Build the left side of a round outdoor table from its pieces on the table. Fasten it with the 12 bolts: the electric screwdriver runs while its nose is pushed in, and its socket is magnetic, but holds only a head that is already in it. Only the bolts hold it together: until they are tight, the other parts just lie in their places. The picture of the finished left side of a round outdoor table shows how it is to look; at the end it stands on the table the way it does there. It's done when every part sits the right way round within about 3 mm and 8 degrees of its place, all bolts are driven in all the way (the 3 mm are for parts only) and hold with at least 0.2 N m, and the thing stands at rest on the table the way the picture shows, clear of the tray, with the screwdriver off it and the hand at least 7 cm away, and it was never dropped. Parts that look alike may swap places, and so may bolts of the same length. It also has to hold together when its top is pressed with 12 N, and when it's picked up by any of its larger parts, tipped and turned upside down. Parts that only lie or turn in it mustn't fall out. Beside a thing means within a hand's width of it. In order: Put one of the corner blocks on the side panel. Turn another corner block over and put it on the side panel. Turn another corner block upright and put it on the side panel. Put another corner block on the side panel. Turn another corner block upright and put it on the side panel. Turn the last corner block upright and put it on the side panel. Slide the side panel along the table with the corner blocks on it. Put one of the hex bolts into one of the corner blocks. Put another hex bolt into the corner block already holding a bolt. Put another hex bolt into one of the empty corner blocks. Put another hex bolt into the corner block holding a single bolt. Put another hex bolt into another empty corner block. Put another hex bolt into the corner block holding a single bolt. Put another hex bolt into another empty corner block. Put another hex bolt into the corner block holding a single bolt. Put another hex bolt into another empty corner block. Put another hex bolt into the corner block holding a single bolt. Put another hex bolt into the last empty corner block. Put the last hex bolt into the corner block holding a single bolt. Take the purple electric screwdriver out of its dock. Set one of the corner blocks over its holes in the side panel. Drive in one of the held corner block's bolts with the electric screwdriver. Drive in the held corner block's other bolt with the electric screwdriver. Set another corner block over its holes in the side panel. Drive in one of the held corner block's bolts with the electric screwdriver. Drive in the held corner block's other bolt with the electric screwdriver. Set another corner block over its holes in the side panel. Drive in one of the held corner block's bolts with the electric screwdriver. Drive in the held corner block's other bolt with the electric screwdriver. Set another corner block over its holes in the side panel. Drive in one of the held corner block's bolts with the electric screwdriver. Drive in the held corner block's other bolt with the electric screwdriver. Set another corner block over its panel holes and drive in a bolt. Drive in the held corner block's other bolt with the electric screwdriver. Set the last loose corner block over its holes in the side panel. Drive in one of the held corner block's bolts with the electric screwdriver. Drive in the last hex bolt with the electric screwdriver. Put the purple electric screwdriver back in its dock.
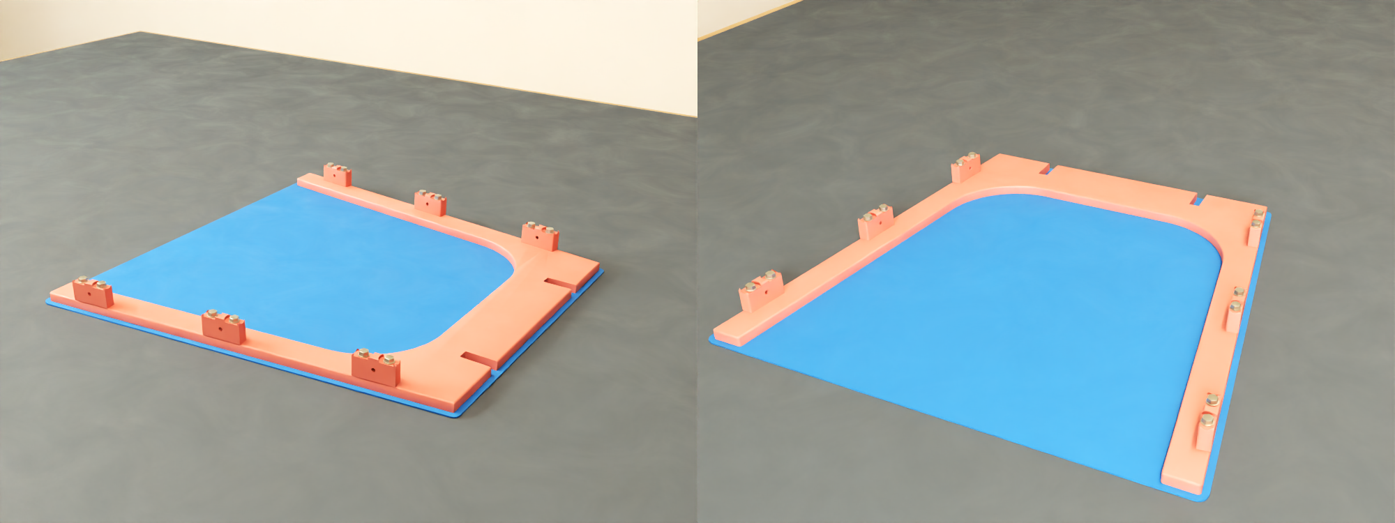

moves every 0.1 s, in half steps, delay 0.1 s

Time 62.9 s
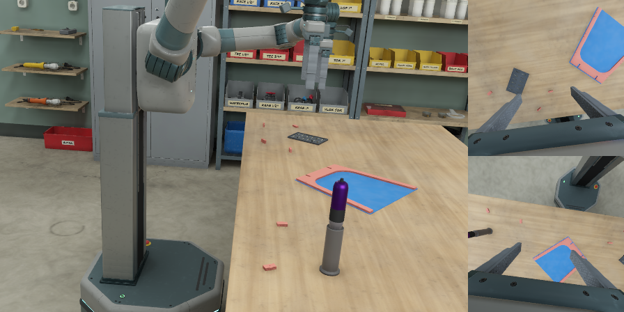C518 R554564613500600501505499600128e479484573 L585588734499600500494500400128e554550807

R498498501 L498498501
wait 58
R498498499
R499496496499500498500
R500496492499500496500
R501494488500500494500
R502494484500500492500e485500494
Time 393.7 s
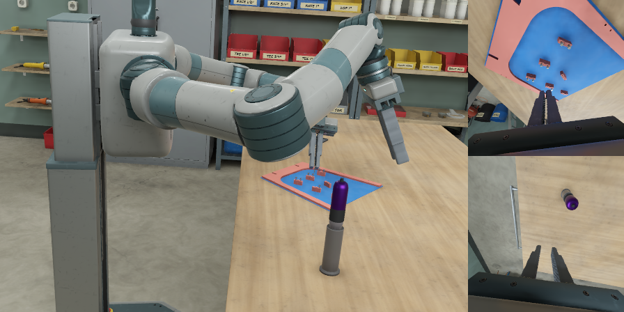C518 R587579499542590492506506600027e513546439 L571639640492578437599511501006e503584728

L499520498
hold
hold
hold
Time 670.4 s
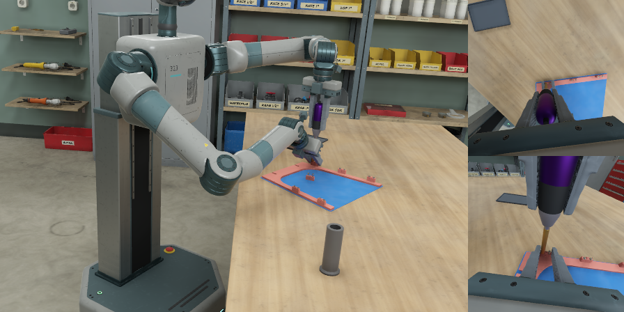C518 R582649690547561563580500440028e495625585 L579618690500600501580501440034e580557773

L498504499
L498506499
hold
hold
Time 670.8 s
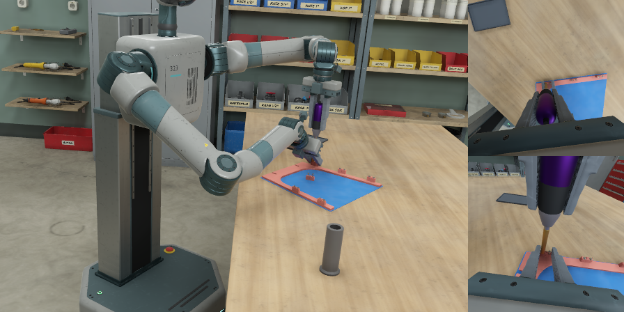C518 R582649690547561563580500440028e495625585 L579618690500600501580500440034e580557773

L498504499
hold
hold
hold
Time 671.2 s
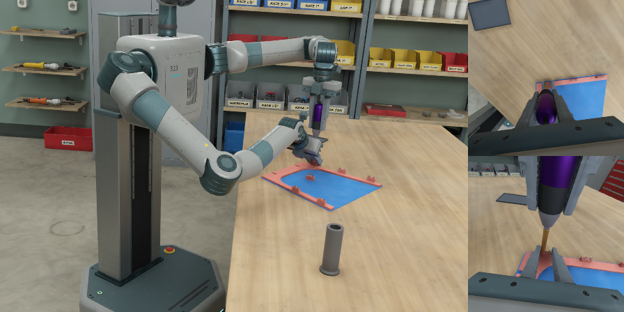C518 R582649690547561563580500440028e495625585 L579618690500600501581500441034e580557773

hold
hold
L498502499
L498496499
L498488499
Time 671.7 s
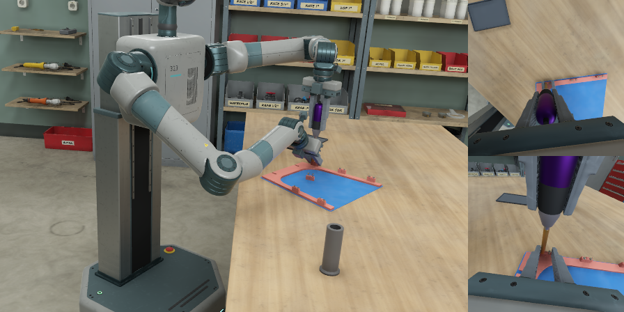C518 R582649690548561563580500440028e495625585 L579618690500600501580500441034e580557773

L498478499
L501470498
R496502499 L503462495
L506468491
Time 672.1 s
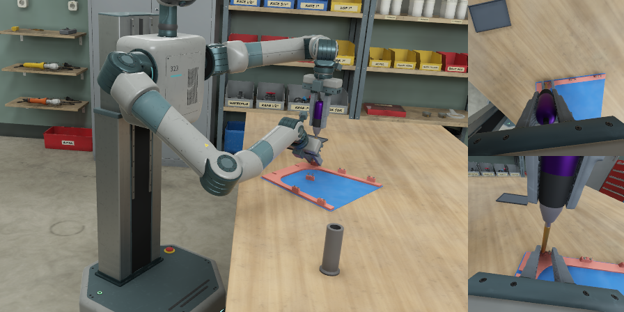C518 R582649690547561563580500440028e495625585 L579615690500600501580500440034e580557773

L511482489
L512492487
L509498490
L504502493
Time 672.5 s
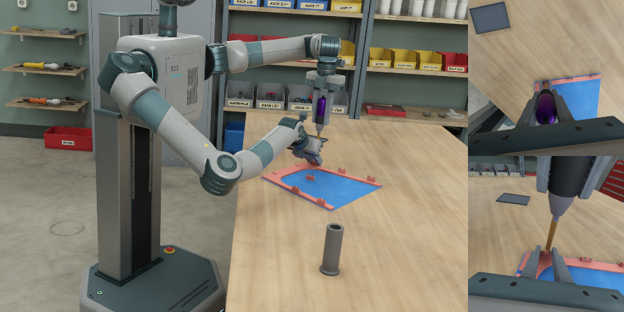C518 R582649690548561563580500440028e495625585 L581613688500600501580500441034e580555772

L501500496
hold
hold
hold
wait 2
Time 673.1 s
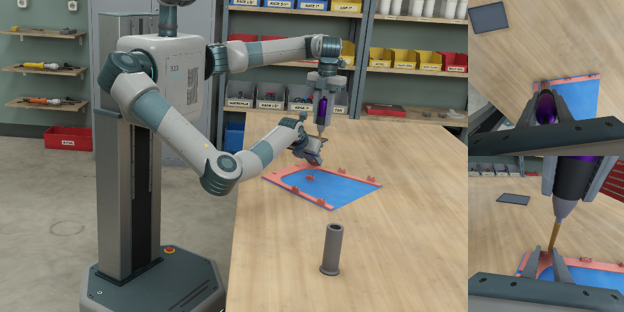C518 R582649690548561563580500440028e495625585 L582613687500600501580500440034e581556771

L498498499
L498502499
L498504499
L498506499
L496504499
L496506499
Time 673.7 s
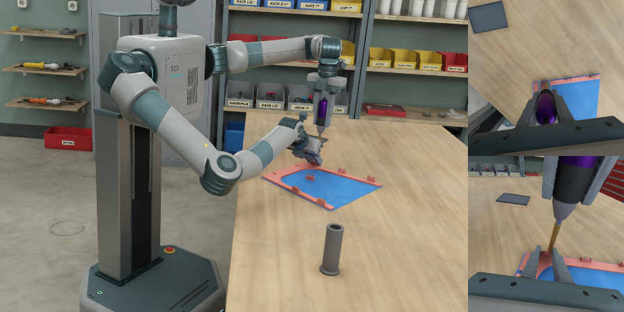C518 R582649690548561563580500440028e495625585 L582614687500600501580500440034e581556771

L496506499
L498506499
L498506499
hold
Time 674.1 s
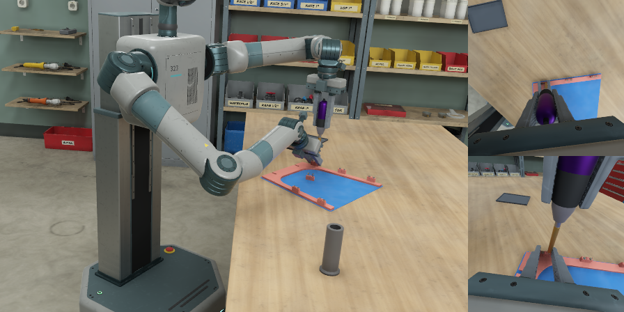C518 R582649690548561563580500440028e495625585 L582615687501600501580500440034e581557771

hold
L498504499
hold
L498504499
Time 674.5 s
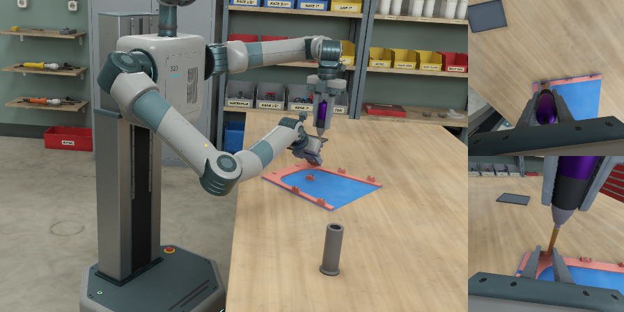C518 R582649690548561563580500440028e495625585 L582616687500600501580500440034e581557771

hold
hold
L498504499
hold
L496506501
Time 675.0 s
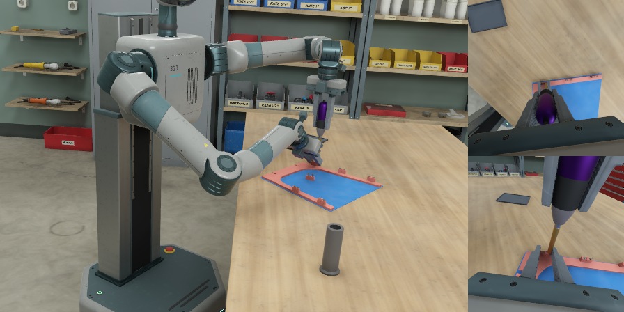C518 R582649690548561563580500440028e495625585 L582616687500600501580500440034e581557771

hold
hold
L498504499
hold
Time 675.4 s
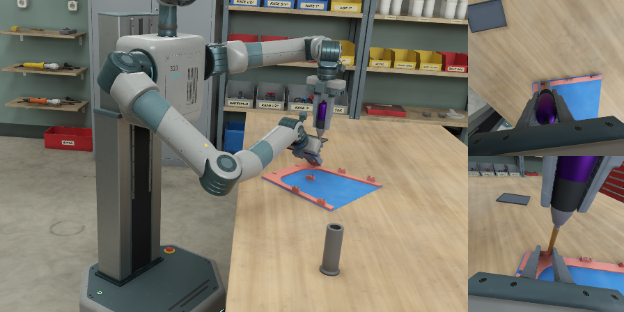C518 R582649690548561563580500440028e495625585 L582617687501600501580500441034e581557771

L498506499
hold
hold
hold
